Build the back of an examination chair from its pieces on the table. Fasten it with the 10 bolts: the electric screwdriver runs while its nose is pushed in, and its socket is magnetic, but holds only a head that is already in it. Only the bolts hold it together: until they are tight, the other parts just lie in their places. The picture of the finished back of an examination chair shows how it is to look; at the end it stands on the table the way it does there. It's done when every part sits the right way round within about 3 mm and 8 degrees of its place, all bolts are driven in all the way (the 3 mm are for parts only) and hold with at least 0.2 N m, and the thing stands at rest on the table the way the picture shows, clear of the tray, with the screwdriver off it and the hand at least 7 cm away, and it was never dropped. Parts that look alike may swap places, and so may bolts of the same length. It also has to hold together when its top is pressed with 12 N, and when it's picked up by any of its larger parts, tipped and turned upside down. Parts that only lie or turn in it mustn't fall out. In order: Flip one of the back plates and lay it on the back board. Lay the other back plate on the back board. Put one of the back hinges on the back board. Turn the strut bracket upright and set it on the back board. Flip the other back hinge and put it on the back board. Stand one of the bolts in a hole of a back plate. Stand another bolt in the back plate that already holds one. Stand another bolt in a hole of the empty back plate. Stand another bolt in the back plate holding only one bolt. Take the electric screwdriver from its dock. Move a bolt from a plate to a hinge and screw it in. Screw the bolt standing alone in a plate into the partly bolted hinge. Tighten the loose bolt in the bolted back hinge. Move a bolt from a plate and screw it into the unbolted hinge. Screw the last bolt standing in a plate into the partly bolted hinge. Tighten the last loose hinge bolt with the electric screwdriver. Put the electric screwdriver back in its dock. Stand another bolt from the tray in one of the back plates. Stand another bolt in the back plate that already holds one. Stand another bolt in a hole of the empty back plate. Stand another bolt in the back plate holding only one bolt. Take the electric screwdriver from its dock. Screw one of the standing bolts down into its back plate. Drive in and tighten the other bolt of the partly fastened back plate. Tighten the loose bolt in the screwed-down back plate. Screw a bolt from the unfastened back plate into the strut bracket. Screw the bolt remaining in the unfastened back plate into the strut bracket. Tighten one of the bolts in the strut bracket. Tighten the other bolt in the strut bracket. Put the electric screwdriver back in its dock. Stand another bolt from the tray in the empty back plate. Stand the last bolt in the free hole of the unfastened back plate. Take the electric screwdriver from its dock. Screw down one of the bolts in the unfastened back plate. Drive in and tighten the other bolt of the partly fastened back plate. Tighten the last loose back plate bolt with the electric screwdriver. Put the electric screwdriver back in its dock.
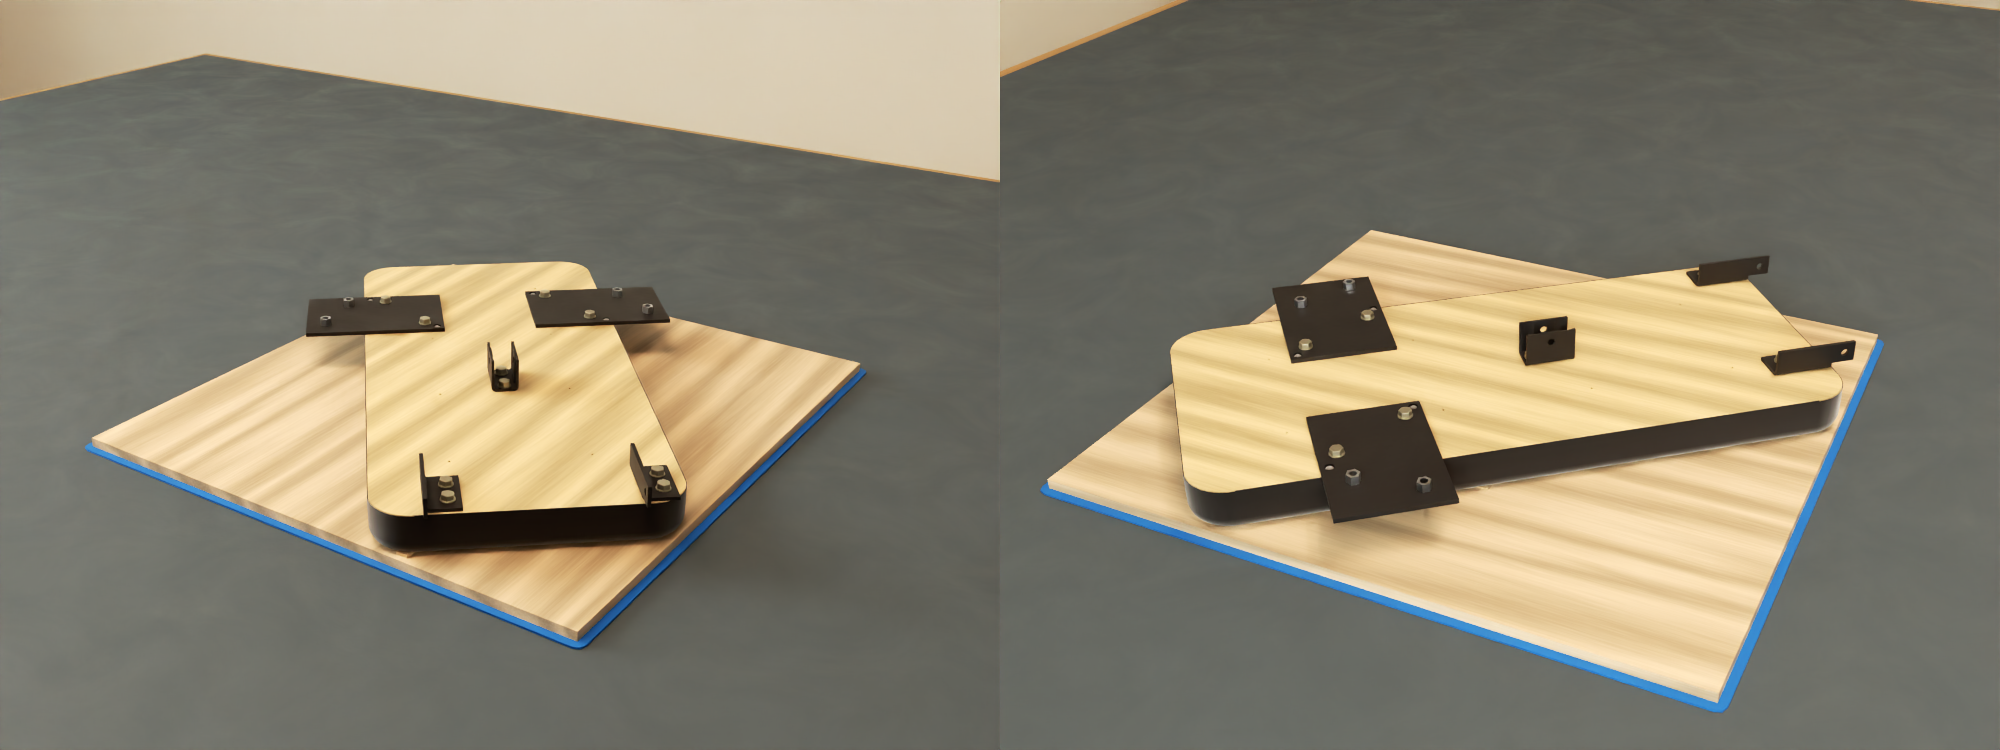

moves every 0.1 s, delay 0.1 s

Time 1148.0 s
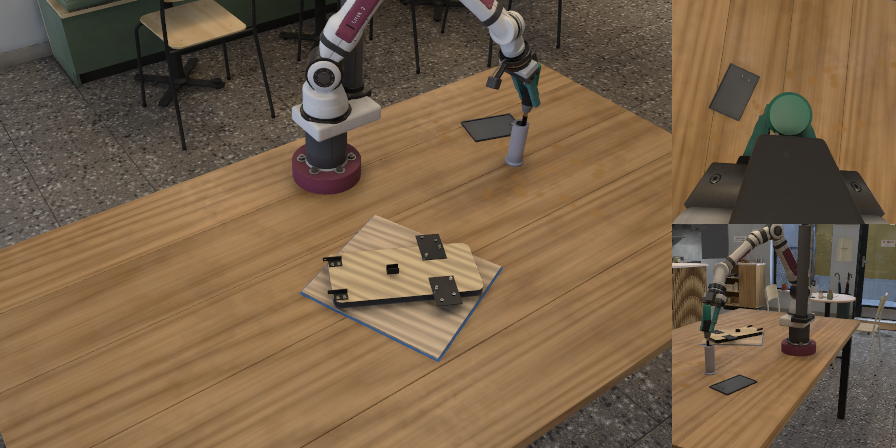C541 R615715613541587527559498419030

R500480500
R501480499
R501481499
R501481500
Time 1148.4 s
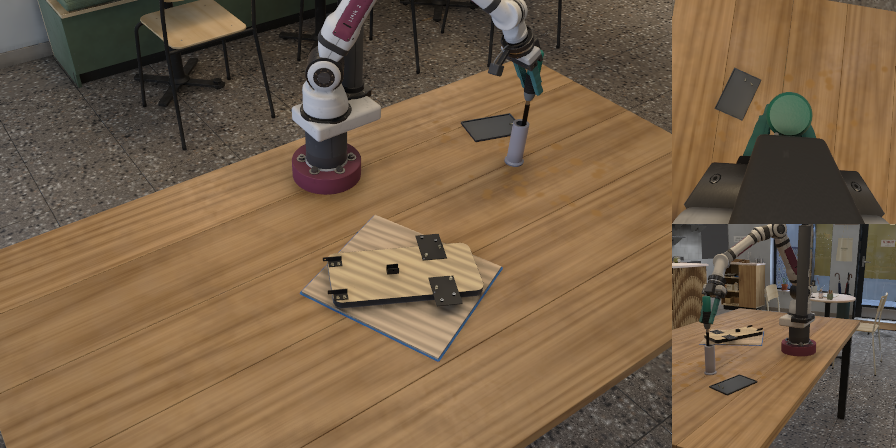C541 R615708613541587527559498419030

R500482501
R500484501
R500487501
R500489501
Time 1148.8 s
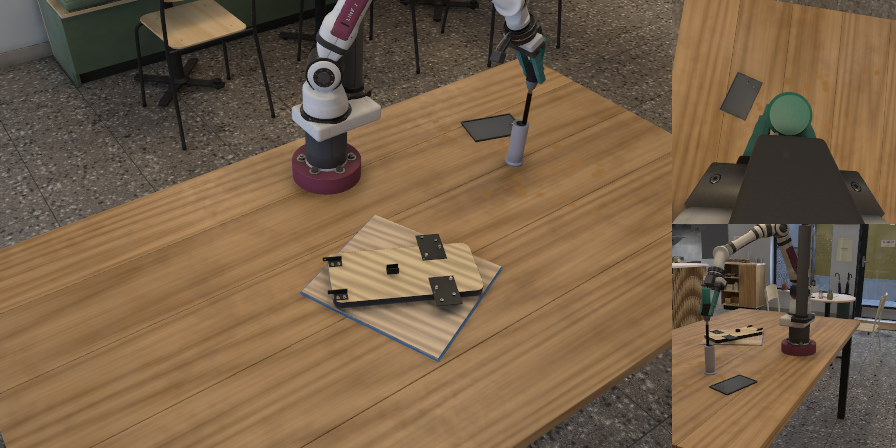C541 R615700613541587527558498419030

R500492500
R500494500
hold
hold
